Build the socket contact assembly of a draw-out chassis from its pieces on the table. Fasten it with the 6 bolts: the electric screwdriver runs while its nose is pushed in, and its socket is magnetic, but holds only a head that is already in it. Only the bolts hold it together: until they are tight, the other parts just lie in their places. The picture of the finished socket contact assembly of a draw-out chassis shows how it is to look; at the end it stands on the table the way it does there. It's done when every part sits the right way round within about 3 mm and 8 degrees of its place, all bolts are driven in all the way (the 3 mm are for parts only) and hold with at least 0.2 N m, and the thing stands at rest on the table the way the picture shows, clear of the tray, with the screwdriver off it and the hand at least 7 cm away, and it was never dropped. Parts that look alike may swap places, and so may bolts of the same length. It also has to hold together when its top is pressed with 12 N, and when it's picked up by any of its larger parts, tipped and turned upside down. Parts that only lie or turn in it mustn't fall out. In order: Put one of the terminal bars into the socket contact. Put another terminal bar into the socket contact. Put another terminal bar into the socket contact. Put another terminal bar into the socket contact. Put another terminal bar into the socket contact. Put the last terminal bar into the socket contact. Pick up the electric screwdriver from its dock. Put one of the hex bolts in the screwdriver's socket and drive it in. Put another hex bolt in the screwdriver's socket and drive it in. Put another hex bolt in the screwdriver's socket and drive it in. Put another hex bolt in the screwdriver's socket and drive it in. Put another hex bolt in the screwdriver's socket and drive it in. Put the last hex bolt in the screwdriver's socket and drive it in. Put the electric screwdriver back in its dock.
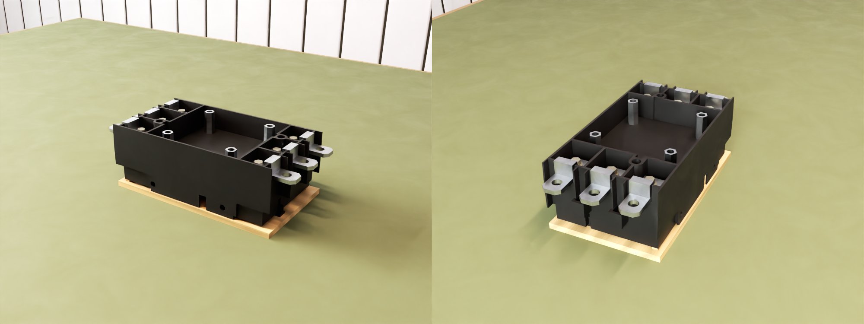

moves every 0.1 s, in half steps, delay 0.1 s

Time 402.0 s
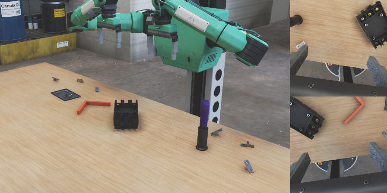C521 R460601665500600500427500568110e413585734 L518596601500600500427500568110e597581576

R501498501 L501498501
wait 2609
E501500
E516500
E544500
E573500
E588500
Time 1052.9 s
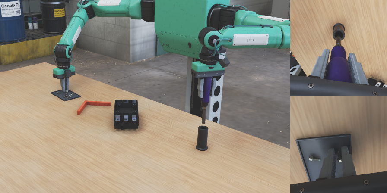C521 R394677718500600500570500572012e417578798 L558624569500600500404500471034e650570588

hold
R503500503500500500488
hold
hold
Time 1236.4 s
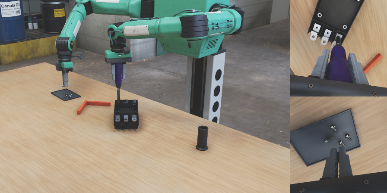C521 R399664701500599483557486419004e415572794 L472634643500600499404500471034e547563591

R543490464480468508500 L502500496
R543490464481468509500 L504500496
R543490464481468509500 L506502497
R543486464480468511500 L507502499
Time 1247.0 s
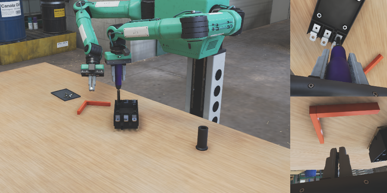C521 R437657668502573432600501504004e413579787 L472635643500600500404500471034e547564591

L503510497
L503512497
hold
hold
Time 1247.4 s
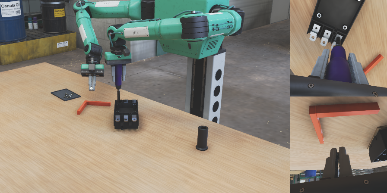C521 R437657668502573432600501504004e413579787 L472636643500600500404500471034e547564591

hold
L503512500
hold
L503512497
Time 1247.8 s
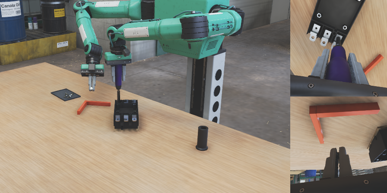C521 R437657668502573432600501504004e413579787 L472636643500600500404500470034e547564591

L503512497
hold
L504512499
hold
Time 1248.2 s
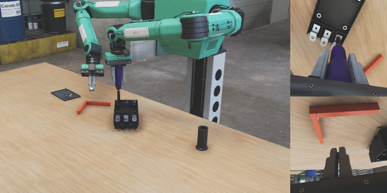C521 R437657668502573432600501504004e413579787 L472636643500600500404500471034e547564591

hold
hold
hold
hold
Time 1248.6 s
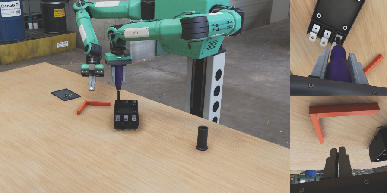C521 R437657668502573432600501504004e413579787 L472636643500600500404500471034e547564591

hold
hold
hold
hold
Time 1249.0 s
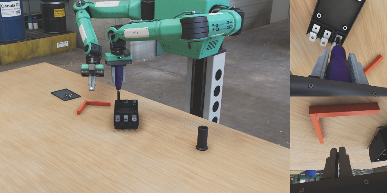C521 R437657668502573432600501504004e413579787 L472637643500600500405500469034e547564591

hold
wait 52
L503506500
L503500500
L503492500
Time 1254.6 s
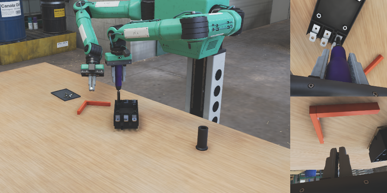C521 R437657668502573432600501504004e413579787 L472636643500600500404500471034e547564591

L501484499
L501474499
L497454497501498501500
L487442498510498502500
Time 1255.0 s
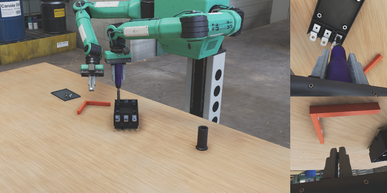C521 R437657668502574432600501504004e413579787 L471633643500600500404500470034e547563591

L466442496524494502500e500498500
L448454495534492501500
L436468497537490501500
L432482501535492499500
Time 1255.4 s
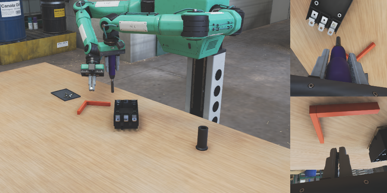C521 R437657668502574432600501504004e413579787 L463623642499598518406505467034e548562591

L426490504535492499500
L429496507535492499500
L430506511535490499500
L440516513533492499500
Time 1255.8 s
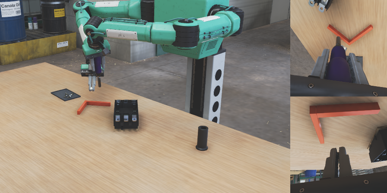C521 R437657668502574432600501504004e413579787 L448622643499591542408516464034e540572596

L453526514528494501500
L470528515520496500500e475536526
L490524515
L500514511503498500500
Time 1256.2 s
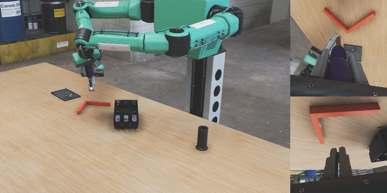C521 R437657668502574432600501504004e413579787 L438627646498582558410523464034e533581602

L504504507
hold
R503496500
hold
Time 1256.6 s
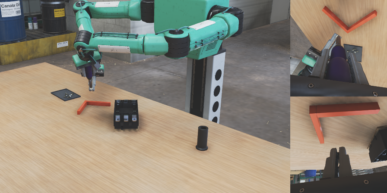C521 R437657668502574432600501504004e413579787 L438629647497581558410523463034e533583603

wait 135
L504498502
L504498504
L506500506
L504502507
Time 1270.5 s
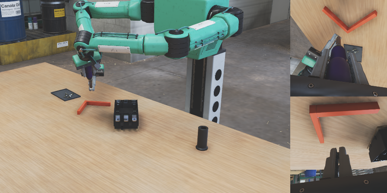C521 R437657668502574432600501504004e413579787 L438629647497581558410524463034e533583603

L506502506
L503500506
L501500501
L500500500
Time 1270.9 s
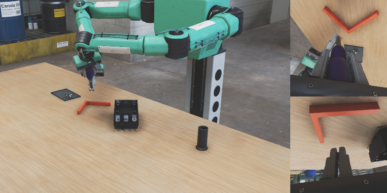C521 R437657668502574432600501504004e413579787 L439630648497581558410524463034e533583603

L501500499
R503498500 L506500500
L508498503
L507496504
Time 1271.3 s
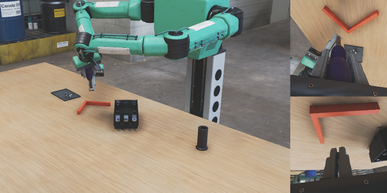C521 R437657668502574432600501504004e413579787 L438631648498581559410524463034e532584603

L504494504
L500498503
L499500501
L501502499
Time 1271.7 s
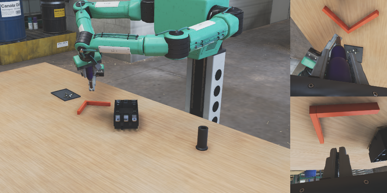C521 R437657668502574432600501504004e413579787 L438631649497582558410523463034e532584603

L506500497
L507498499
L507496502
L503496503
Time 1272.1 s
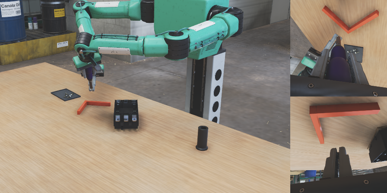C521 R437657668502574432600501504004e413579787 L438631648497581559410524463034e533584603

L501498501498514510500
L501498501498538527500
L503498500498556541500
L501496499498562544500e494510508
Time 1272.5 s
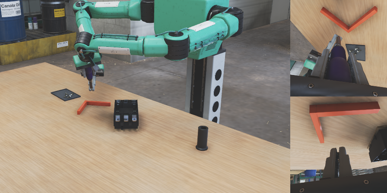C521 R437657668502573432600501504004e413579787 L438631649497581558405515474034e532585603

L501496499499564545500
L501496501498562544500
L501496501499562545500
L501494501499562545500
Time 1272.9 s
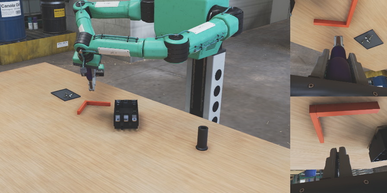C521 R437657668502573432600501504004e413579787 L438631649497581558403483519034e532588604

L501496501499544531500e493504507
L504496502500510506500
L504498502502488490500
hold
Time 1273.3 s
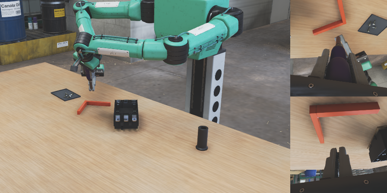C521 R437657668502573432600501504004e413579787 L438631649497581558417465545034e532589604

L506498500
hold
hold
hold
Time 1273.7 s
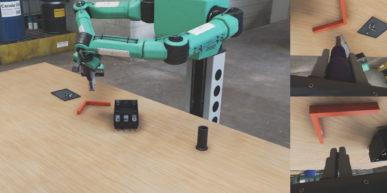C521 R437657668502574432600501504004e413579787 L438631649497581558415468541034e532589604

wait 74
R503498500500500500514
R503498500500500500511
hold
hold
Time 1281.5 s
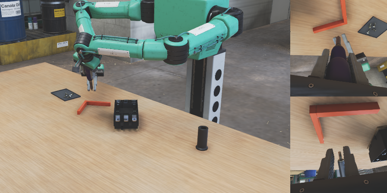C521 R437657668502574432600501504017e413579787 L438631649498581558415468541034e532589604

L503496500
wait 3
R503492506 L504490496
R502478517 L505476487
R499472525503494506495 L512464480496496498500
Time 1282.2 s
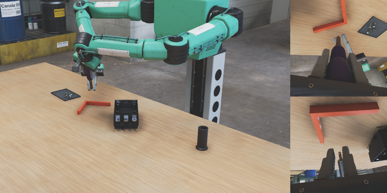C521 R437656669502574432600500504015e413579788 L438631649498581558414468541034e532589604

R495472527505484514500 L523454478489488491500
R488480525509476521500 L537456478482480487500
R485490522509472524500e501468501 L549464481481476485500
R484498521511470526500e500478500 L557474487479474484500
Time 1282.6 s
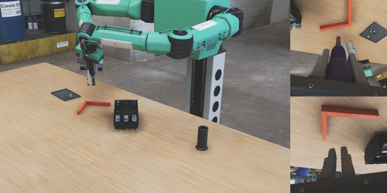C521 R435652674502577436598511516010e415574793 L443623644497586550409477534034e535582600

R483500519511468526500e501492504 L561478492478472485500
R483504519511470523500 L560484496479472487500
R480500517511470523500 L558486497479472487500
R477500514511468523500 L558490497478472488500
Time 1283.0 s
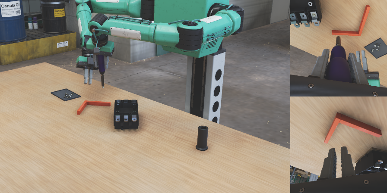C521 R431652678502582442589525539010e415571794 L455619643498593536402491517034e543573593

R477502514512466522500e499498496 L558494497476472490500
R480504514512466521500 L559496499478470491500
R480504514511468520500 L559502501479470492500e523468489
R478504512511466520500 L559508504480470494500
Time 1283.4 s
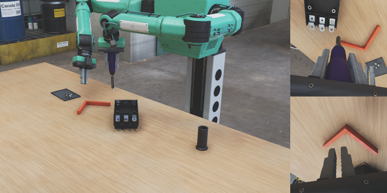C521 R426653681502586450572534561010e415570794 L466619642499598519400499497034e549566590

R480506514511466520500 L559516504479470495500
R478506512511466520500 L552522503479472495500
R478508512511466517500 L542526504482476495500
R477510514512464516500 L528528503487484498500
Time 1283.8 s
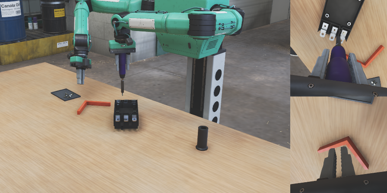C521 R421655684501590457549537579010e415569793 L477623643500600504403500476034e554561588

R477510514512464516500 L516528502494492500500
R480508514511464514500 L507520502
R481506512511464514500e497510491 L503508500
R478506512511464514500 Le497496503
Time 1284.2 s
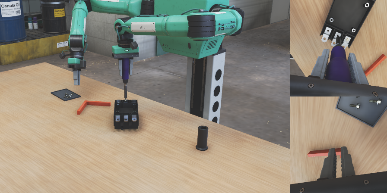C521 R416657686502594465523534591010e414568791 L480629643500600500404500471034e553562588

R480506514511464514500e496506487
R481506512510464513500
R483512514511464512500
R480508511512462510500
